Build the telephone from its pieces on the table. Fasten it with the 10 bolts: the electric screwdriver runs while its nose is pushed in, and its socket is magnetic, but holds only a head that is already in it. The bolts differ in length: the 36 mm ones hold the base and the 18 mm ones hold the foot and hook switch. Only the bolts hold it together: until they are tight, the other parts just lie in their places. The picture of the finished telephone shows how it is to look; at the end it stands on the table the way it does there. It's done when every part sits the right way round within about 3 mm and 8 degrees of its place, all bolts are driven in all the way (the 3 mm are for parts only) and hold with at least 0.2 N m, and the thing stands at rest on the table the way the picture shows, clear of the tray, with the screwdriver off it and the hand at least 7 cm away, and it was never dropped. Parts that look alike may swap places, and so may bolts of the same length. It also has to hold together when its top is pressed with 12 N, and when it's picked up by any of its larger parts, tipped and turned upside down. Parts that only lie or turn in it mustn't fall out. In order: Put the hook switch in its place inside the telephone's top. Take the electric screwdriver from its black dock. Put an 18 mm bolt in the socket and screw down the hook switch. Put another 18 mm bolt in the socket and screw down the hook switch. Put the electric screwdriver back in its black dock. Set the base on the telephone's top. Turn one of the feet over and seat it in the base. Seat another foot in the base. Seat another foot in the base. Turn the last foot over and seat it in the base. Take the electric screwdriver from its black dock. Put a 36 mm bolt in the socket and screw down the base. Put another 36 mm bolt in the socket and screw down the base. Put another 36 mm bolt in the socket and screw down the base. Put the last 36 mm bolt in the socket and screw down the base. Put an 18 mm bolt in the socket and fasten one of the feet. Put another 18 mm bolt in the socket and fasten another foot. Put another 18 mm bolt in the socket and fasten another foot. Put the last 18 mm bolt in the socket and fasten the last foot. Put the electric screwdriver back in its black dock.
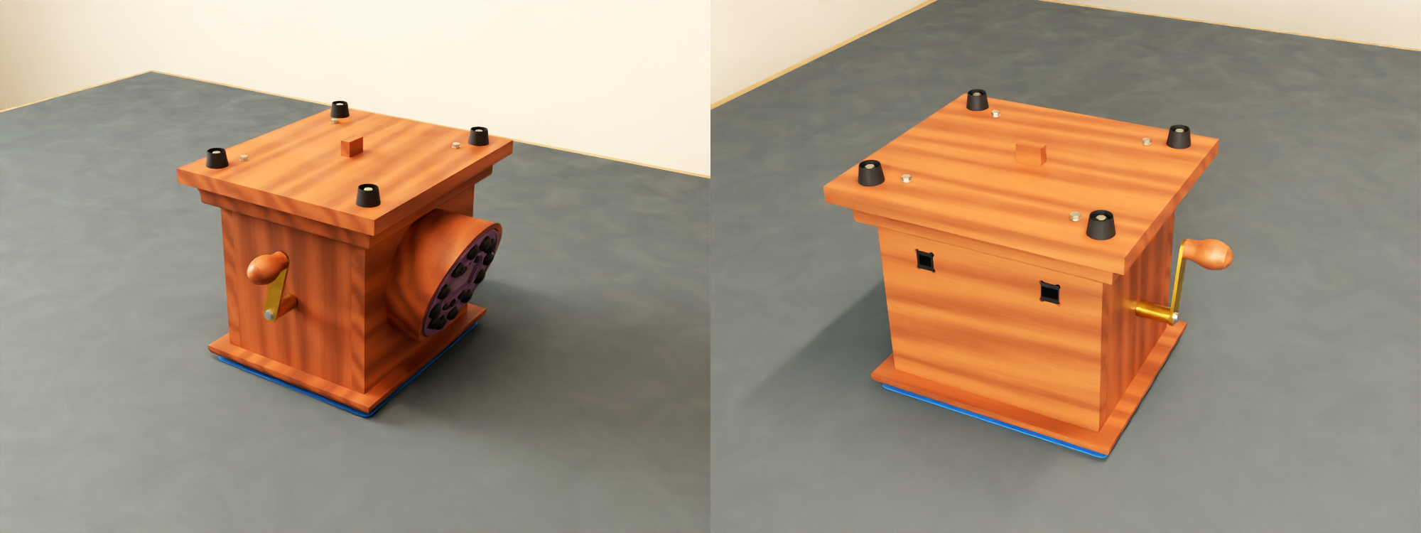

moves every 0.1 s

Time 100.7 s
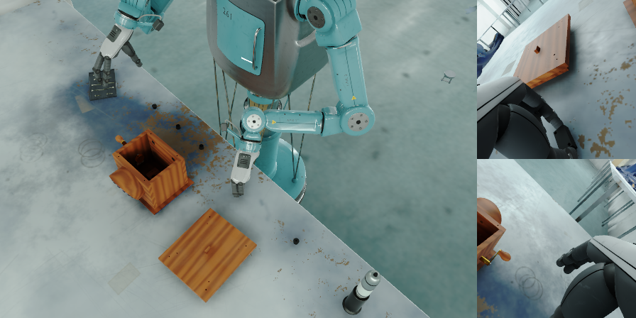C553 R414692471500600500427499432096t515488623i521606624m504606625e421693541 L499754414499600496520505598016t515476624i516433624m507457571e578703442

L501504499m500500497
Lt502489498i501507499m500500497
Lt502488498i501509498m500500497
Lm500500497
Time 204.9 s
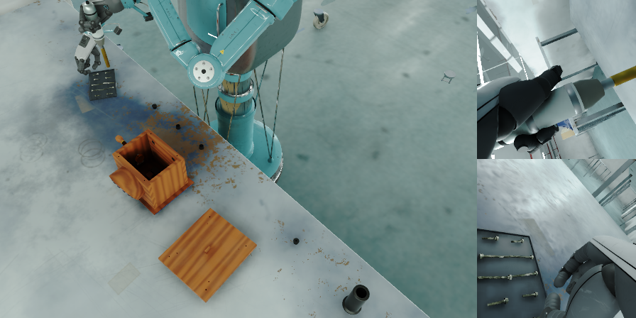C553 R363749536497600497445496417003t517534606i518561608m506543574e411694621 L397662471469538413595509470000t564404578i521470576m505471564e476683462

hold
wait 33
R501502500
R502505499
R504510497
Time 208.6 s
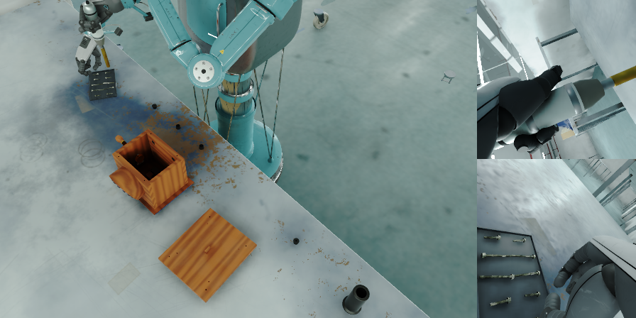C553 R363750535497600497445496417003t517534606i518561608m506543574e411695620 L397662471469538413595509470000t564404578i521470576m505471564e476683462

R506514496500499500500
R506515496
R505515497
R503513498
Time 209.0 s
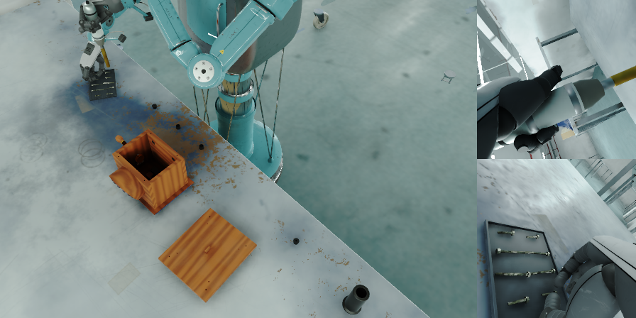C553 R365756534497600497446496416003t517534606i518561608m506543574e413697618 L397662471469538413595509470000t564404578i521470576m505471564e476683462

R501510499t500501500i500499500
R500507499i500498499
R500505500t501504498i501496498m500500498
Rt501506497i501494497m500500497
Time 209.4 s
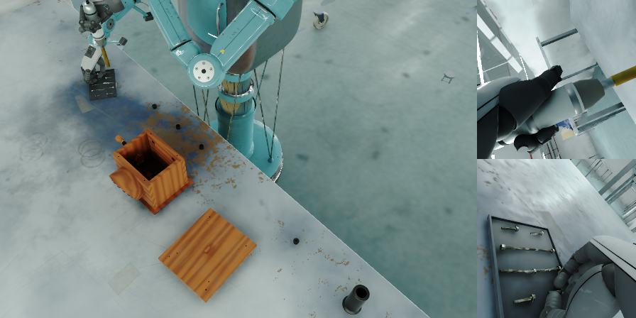C553 R365759534497600496446495416000t518536605i519558607m506543573e414698617 L397662471469538413595509470000t564404578i521470576m505471564e476683462

R501503500t501506498m500500497
Rm500500497
Rm500500497
Rt500502500i500498500m500500497
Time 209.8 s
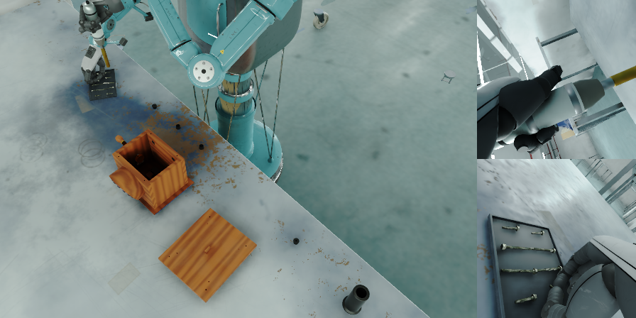C553 R365759534497600496445495416000t519540603i519555605m506543569e414698617 L397662471469538413595509470000t564404578i521470576m505471564e476683462

Rm500500497 L500499500
Rt500503500i501496500m500500497
Rt500503499m500500497
Rt500504499m500500497
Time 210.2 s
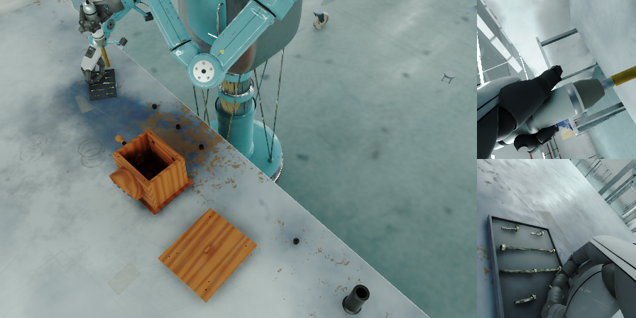C553 R365759533497600496445495416000t519541604i520554606m507543566e414698617 L397662471469538413595509470000t564404578i521470576m505471564e476683462

Ri500495498m500501498
Rt500505498m500501498
hold
Rm500501499
hold
hold
hold
R500502501
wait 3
R500501501
hold
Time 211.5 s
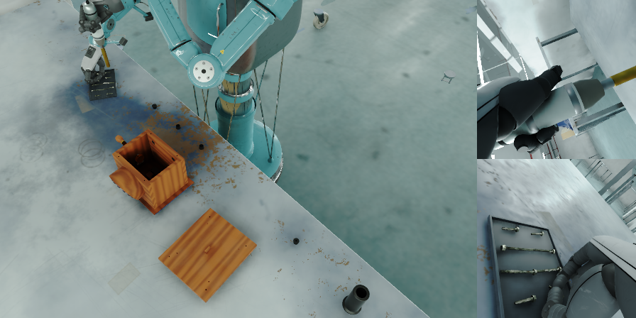C553 R365759533497600496446495416000t518541605i519554606m507545563e414698617 L397662471469538413595509470000t564404578i521470576m505471564e476683462

hold
R500500501
R500498501
R500496501
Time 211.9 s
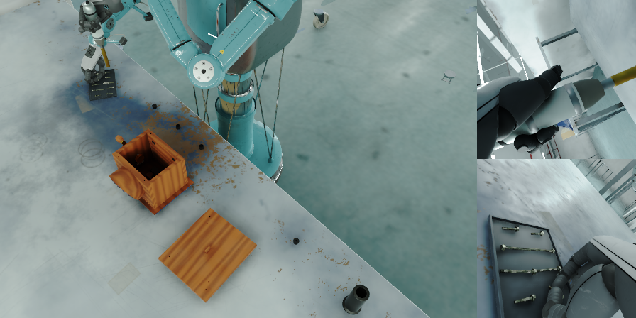C553 R365758534497600497446496416000t518541605i519554607m507545563e414698617 L397662471469538413595509470000t564404578i521470576m505471564e476683462

R500496500
R500497500
hold
R500499500
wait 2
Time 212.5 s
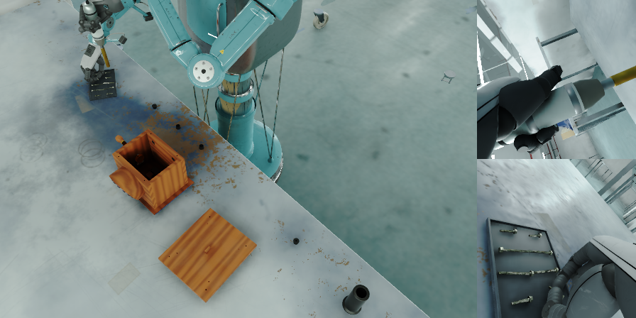C553 R365757534497600497446496416000t518541605i519554607m507545563e414698618 L397662471469538413595509470000t564404578i521470576m505471564e476683462

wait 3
Ri501495497
hold
R500497500t500503499i501496498
R500489500t500502499i500497498
R500485500i500498499
R500490500t500501500
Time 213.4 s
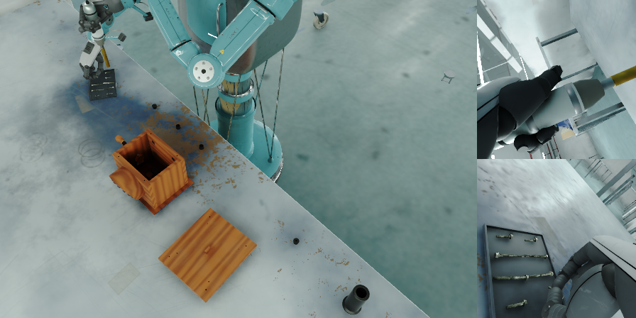C553 R365753534497600496445495416000t518541605i519554607m507545563e413697619 L397662471469538413595509470000t564404578i521470576m505471564e476683462

Ri500499499m500500501
Rm500500502
Ri500498499m500499503
hold
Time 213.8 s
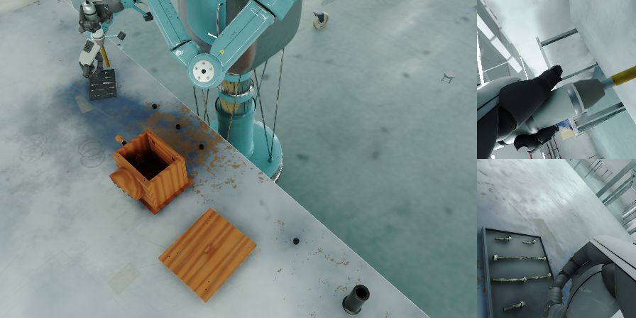C553 R365753534497600497446496416000t518541605i519554607m507545564e413697619 L397662471469538413595509470000t564404578i521470576m505471564e476683462

Rm500500502
Rm500500502
hold
hold
hold
Rm500500501
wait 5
R500498500
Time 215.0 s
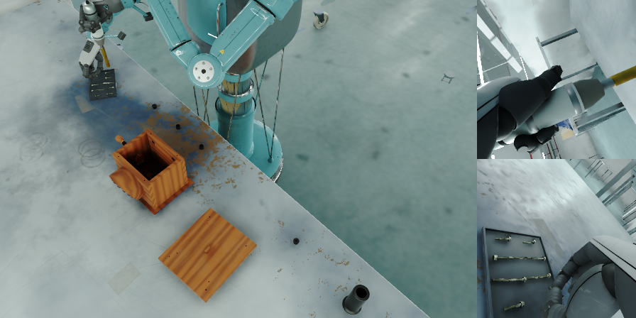C553 R365753534497600497446496416000t518541605i519554607m507544568e413697619 L397662471469538413595509470000t564404578i521470576m505471564e476683462

R501494500501499501500
R502489499501498502500
R505485497503496504500
R508484494505493507500
